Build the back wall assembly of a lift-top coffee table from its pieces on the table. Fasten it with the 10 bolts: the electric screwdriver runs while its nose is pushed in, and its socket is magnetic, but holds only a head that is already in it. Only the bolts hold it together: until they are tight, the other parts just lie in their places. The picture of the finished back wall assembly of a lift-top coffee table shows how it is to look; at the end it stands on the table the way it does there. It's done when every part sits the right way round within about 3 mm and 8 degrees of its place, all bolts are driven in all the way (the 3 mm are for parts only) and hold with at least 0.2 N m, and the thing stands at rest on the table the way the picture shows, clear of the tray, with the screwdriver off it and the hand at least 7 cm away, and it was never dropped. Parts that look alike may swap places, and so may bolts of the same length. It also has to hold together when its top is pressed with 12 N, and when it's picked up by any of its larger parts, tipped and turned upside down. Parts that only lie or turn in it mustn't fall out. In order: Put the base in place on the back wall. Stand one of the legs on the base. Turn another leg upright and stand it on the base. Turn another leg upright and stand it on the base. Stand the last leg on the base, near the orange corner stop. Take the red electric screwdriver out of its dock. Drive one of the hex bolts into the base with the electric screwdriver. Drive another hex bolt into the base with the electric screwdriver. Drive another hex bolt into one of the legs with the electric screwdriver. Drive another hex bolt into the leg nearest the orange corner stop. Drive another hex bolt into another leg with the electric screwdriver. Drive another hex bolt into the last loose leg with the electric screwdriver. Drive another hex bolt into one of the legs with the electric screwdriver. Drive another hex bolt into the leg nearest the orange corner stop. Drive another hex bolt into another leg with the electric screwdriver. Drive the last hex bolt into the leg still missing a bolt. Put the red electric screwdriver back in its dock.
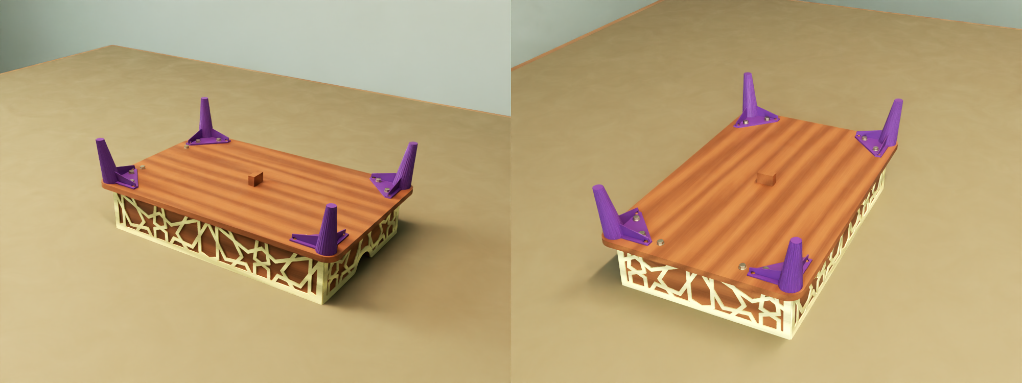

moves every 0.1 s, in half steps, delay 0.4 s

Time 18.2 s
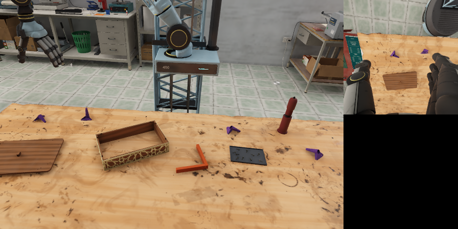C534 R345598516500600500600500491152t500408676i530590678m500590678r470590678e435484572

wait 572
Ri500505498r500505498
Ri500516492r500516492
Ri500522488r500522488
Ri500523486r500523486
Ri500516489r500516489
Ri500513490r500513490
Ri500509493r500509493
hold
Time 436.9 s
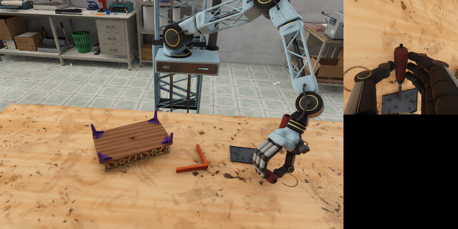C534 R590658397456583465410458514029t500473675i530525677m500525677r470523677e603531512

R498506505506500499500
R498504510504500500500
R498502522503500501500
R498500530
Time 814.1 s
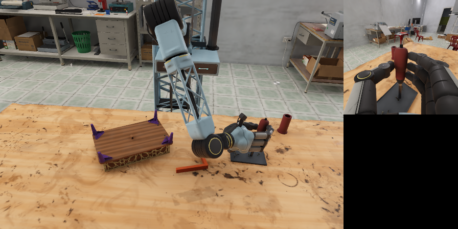C534 R590638434584515551552504414029t500473675i530525677m500526677r470524678e494539462

R514494479515518515500
R522498468523528522500
R523500458529536530500
R521506450531542533500
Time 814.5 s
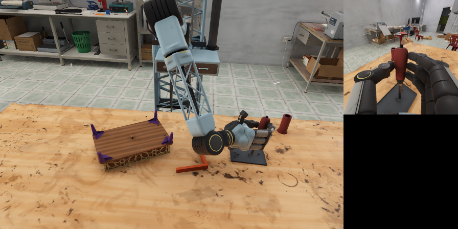C534 R590635433585516550550505414029t500473675i530525677m500526677r470524678e494536463

R517510446534546534500e531452520
R509516443535550532500
R503518444534552530500
R494522445534552530500
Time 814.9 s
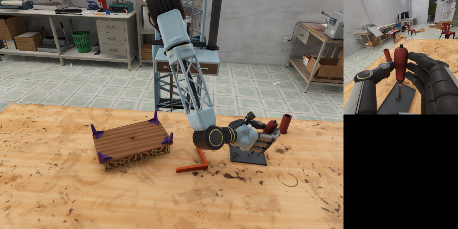C534 R594635427590523538533524409029t500473675i530525677m500526677r470524678e496531465

R487526448533554528500
R477530451534556525500
R466532457533556524500e525464521
R459530461532558522500
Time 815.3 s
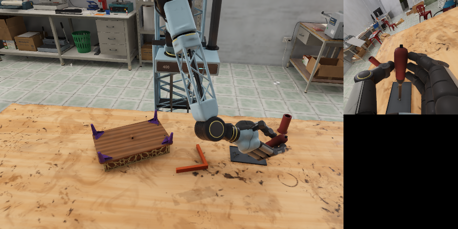C534 R597639415592536515494549413029t500473675i530525677m500526677r470524678e502522469

R458530468529558521500
R450530474528560519500
R446528483526560516500
R450526490524554512500
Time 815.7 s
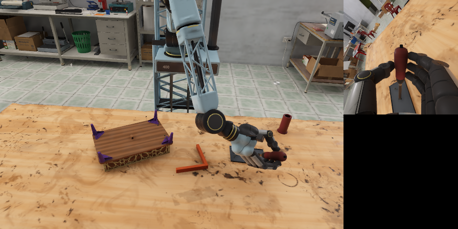C534 R592645404585551492455564437029t500473675i530525677m500526677r470524678e506516473

R453522496521546509500
R465518498515534508500
R478512500508522507500
R489508501
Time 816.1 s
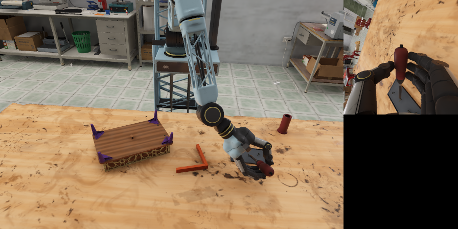C534 R583652398570565471429566475029t500473675i530525677m500526677r470524678e508510476

R496504500501504502500
hold
hold
hold
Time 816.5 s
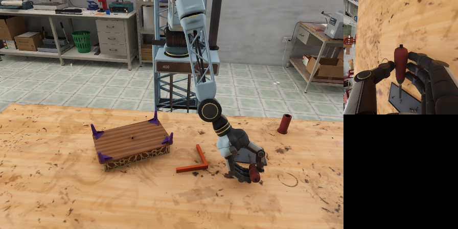C534 R575656397559572463423564501029t500473675i530525677m500526677r470524678e509508478

hold
hold
hold
hold
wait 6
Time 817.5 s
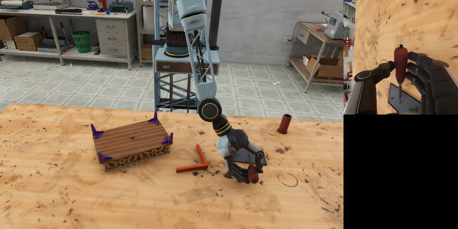C534 R575657397557572462422563503029t500473675i530525677m500526677r470524678e510508478

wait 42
Rr500489496
hold
hold
hold
hold
hold
hold
hold
hold
hold
hold
hold
R499500503
R499500507
R499502512
R500504518
R501508520m500490497
R502508517
R504506512
R505504506
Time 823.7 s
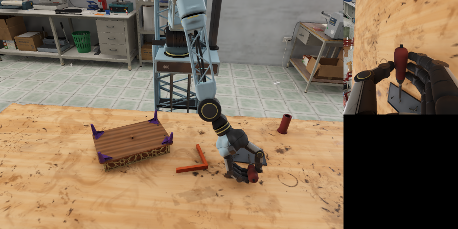C534 R575657398557572462422563503029t500473675i530525677m500526677r470524678e510507478

R505504506i500489496
R505504504
hold
hold
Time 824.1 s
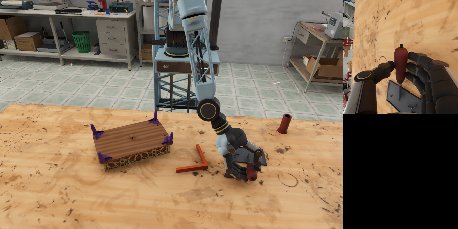C534 R575659402557572462422563503030t500473675i530525677m500526677r470524678e511507478

Rr500490497
hold
hold
hold
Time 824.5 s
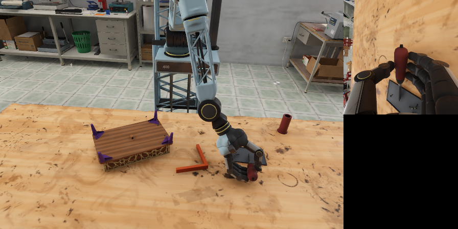C534 R576660402557573462422563503029t500473675i530525677m500526677r470523677e512508478

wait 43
Rr500491497
hold
hold
R498496501
R498494501
R498492501
R499494503i500489497r500490497
R501498506
R502500508
R502502508
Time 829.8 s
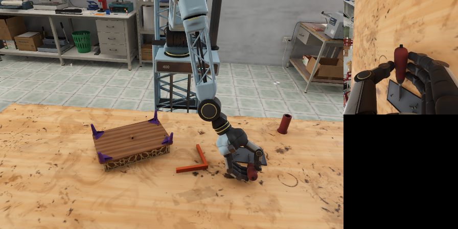C534 R576659402557572462422563503029t500473675i530525677m500526677r470524677e511508478

R500502509
R501502511
R504500516
R508500523
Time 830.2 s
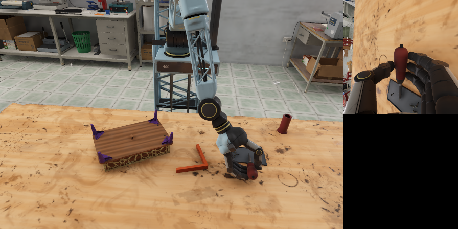C534 R576659403557572462422563503029t500473675i530525677m500526677r470524677e512507479

R507498526
R507498526
R505498518
R503498510
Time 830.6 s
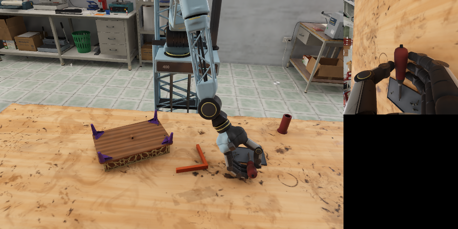C534 R577660406557572462422563503029t500473675i530525677m500526677r470524677e513507479

R500498504
hold
hold
hold
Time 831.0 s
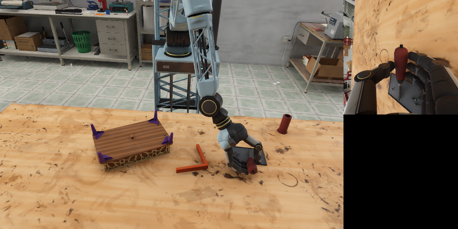C534 R578660410557572462422563503029t500473675i530525677m500526677r470524677e515505480

hold
hold
hold
hold
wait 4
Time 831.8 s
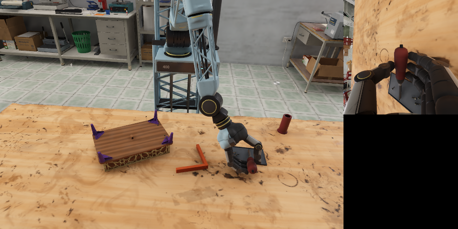C534 R578659411557572462422563503029t500473675i530525677m500526677r470524677e515505481

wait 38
R499500503
R500500504
R501498506
R501498506
R501498506
R501498506
R503498505
hold
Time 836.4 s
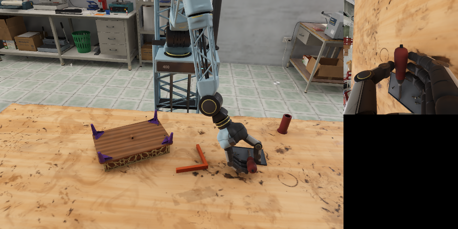C534 R578660411557573462422563503029t500473675i530525677m500526677r470524677e516504481

R500500504
R500500504
hold
R502498504
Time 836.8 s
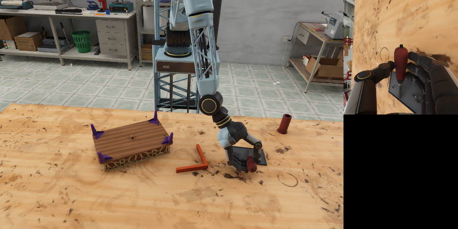C534 R578659412557572462422563503029t500473675i530525677m500526677r470524677e516504481

R501494502
R499488498
R498480496
R497470495i500489496
R497468495
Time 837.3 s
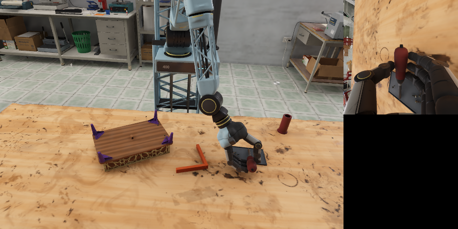C534 R578659412557572462422563503029t500473675i530525677m500526677r470524677e516504481

R498476496
R499488498
hold
hold
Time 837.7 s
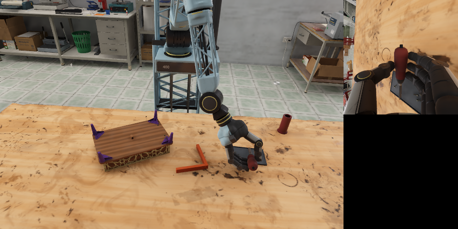C534 R578656412557572462422563503029t500473675i530525677m500526677r470524678e515502483

hold
hold
hold
hold
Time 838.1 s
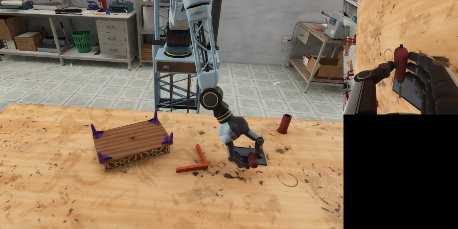C534 R578653411557573462422563503029t500473675i530525677m500526677r470524678e514500485

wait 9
Ri500489497
hold
hold
hold
hold
hold
hold
hold
hold
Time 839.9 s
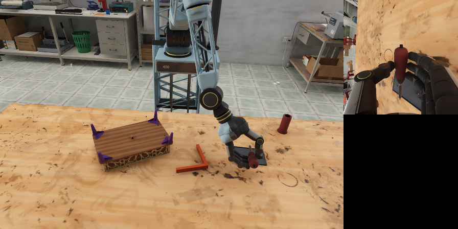C534 R578653411557572462422563503029t500473675i530525677m500526677r470524678e514500485

hold
hold
hold
hold
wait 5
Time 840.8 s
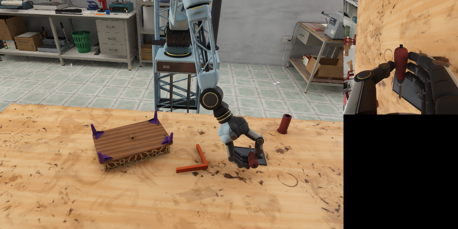C534 R578653411557572462422563503029t500473675i530525677m500526677r470524678e514500485

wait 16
R498496501
R495490498
R488480495
R472468485497500499500
R454460477492498497500
R431456473487498498500
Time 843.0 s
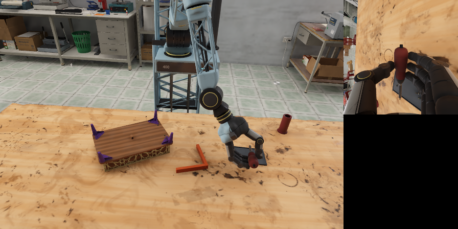C534 R578653411557572462422563503029t500473675i530525677m500526677r470524678e514500485

R414456470485496497500
R405454473482498496500
R398458477480498497500
R393458481480498497500
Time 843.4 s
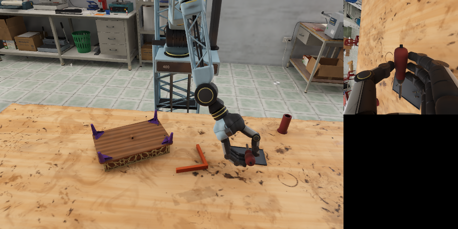C534 R571646408558571460423564500029t500473675i530525677m500526677r470524678e510497487

R391460485478498498500
R389464490479500499500
R390466497478500500500
R392466500478500500500
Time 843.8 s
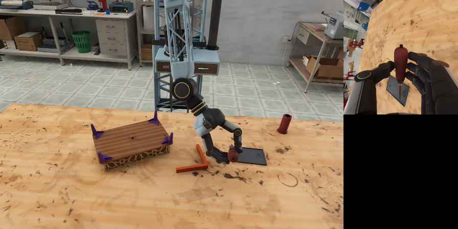C534 R552637402560564452424564490029t500473675i530525677m500526677r470524678e500493492

R389468504478502500500
R390470510478502500500
R390470515477504503500
R392472518477504503500e461496520
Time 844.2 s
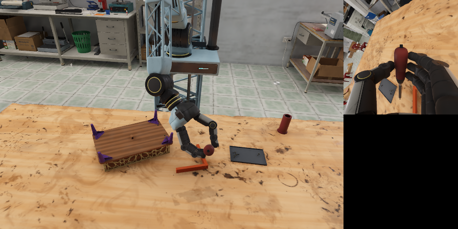C534 R529630400560556443424562480029t500473675i530525677m500526677r470524678e490491496

R395474523477504503500
R393478529476504506500
R393478533476506506500
R395478537476506506500
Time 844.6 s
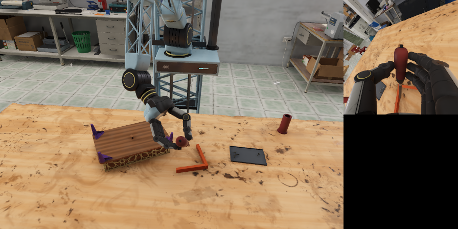C534 R507623402558547433422556472029t500473675i530525677m500526677r470524678e480489501

R395480541477506508500
R395482546476508510500
R397484549476508510500
R401486552476510510500
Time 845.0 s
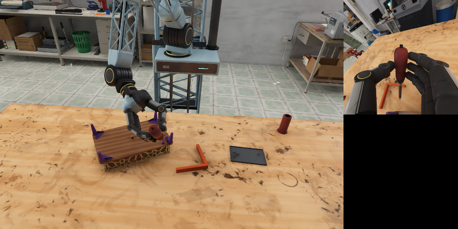C534 R485618408554537424419548466029t500473675i530525677m500526677r470524678e472489506

R403490556476510510500
R404492559476510510500
R406496563477510512500
R410498565478512514500
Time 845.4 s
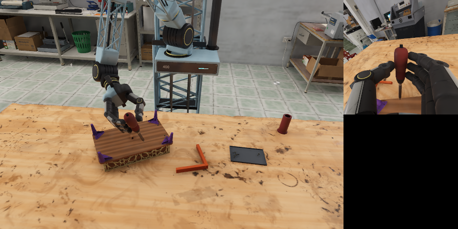C534 R463615418547528416414536463029t500473675i530525677m500526677r470524678e462490511

R415502570478512514500
R418508572478512514500e442534515
R423514572478512514500
R437518560483510511500
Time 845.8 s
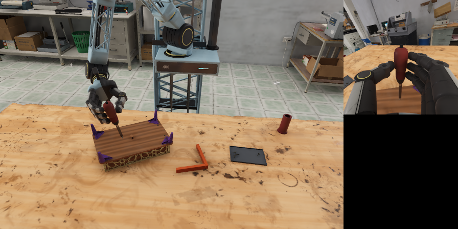C534 R444613430539517409409522465029t500473675i530525677m500526677r470524678e452493516

R452520546489508508500
R469520523
R484518508498502501500
hold
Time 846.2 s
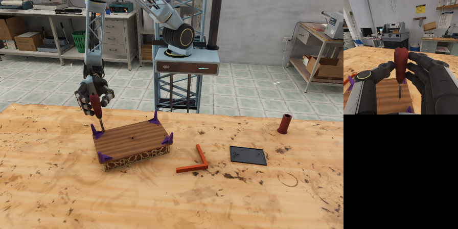C534 R427615444529507405405508471029t500473675i530525677m500526677r470524678e440498519

hold
R500500500
R500500500
hold
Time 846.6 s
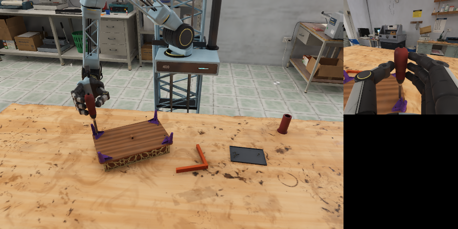C534 R421619449527504404404504474029t500473675i530525677m500526677r470524678e433504521

R500498500498500501500
hold
hold
hold
hold
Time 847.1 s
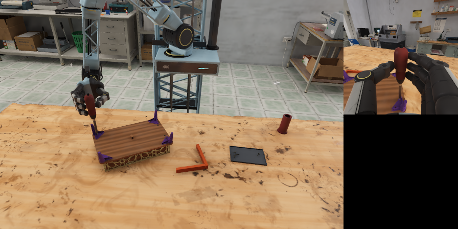C534 R421619449526504404404504474029t500473675i530525677m500526677r470524678e433504520

hold
hold
hold
hold
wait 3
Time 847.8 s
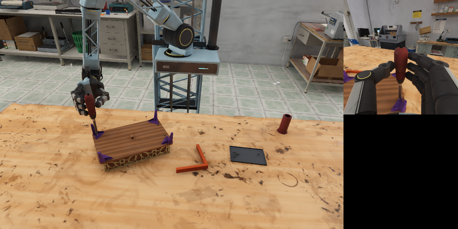C534 R421619449526503404404504474029t500473675i530525677m500526677r470524678e432505520

hold
hold
hold
hold
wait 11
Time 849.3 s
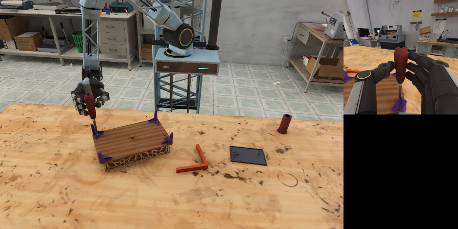C534 R421619449526503404404504474029t500473675i530525677m500526677r470524678e432505520

hold
hold
hold
hold
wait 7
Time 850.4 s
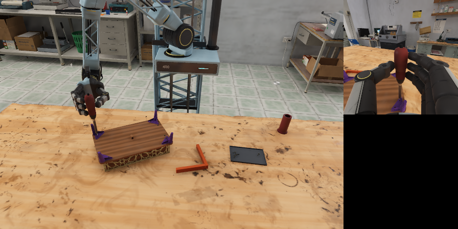C534 R421619449526503404404504474029t500473675i530525677m500526677r470524678e432505520

hold
hold
hold
hold
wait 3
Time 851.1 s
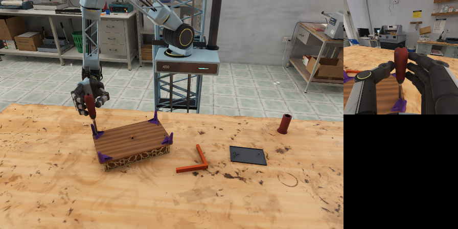C534 R421619449526503404404504474029t500473675i530525677m500526677r470524678e432505520

hold
hold
hold
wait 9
R503504501
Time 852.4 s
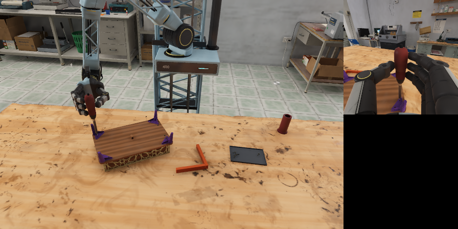C534 R421619449526503404404504474029t500473675i530525677m500526677r470524678e432505520

R503508501
R502508499
R499504498
R501502497
R501504497i500490497
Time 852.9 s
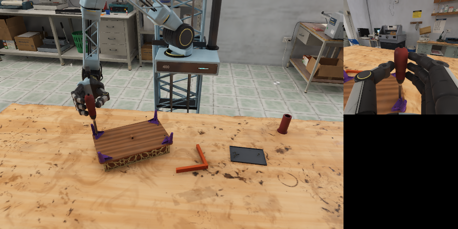C534 R421620449526504404404504474029t500473675i530525677m500526677r470524678e432505520

R502504499
R500504500
R500502500
R500502500
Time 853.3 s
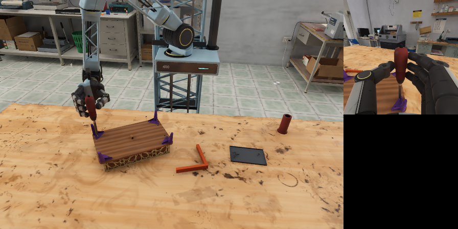C534 R421621448527503404404504474029t500473675i530525677m500526677r470524678e432506520

R501502502
R499504503
hold
R500504500
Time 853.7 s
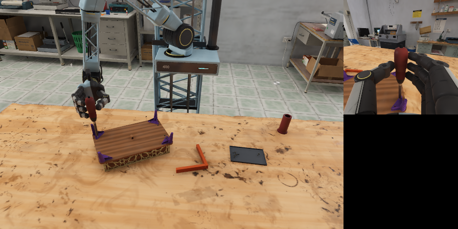C534 R421622448526503404404504474029t500473675i530525677m500526677r470524678e431507519

hold
R503504501
R501502502
R501504502
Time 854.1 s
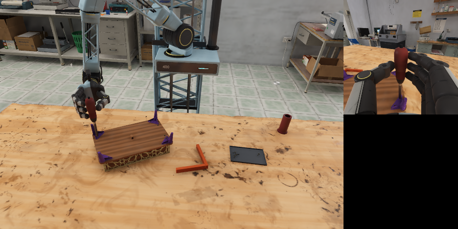C534 R421622448526503404404504474029t500473675i530525677m500526677r470524678e431508519

R500504500
R500506500
R500498500
hold
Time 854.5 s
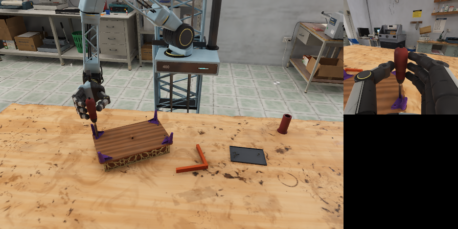C534 R421623448526503404404503474029t500473675i530525677m500526677r470524678e430508519

hold
hold
hold
Rt500520493
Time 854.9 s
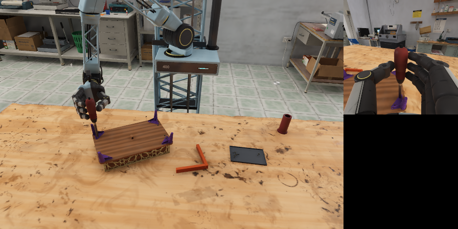C534 R421623448526503404404503474029t500473675i530525677m500526677r470524678e430509519

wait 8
R500502500
R500504500
R500506500
hold
R502506499
hold
hold
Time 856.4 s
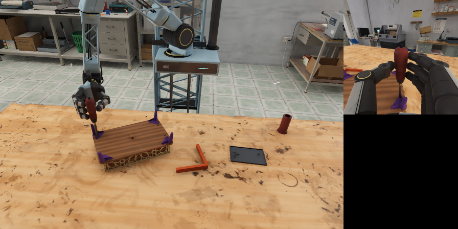C534 R421623448527503404404503474029t500473675i530525677m500526677r470524678e430509519

hold
hold
R501504502
hold
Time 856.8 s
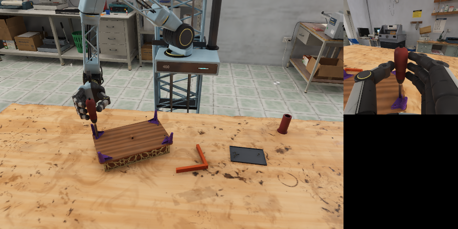C534 R421624448526503404404503474029t500473675i530525677m500526677r470524678e430509518

R498504501
hold
hold
R500506500
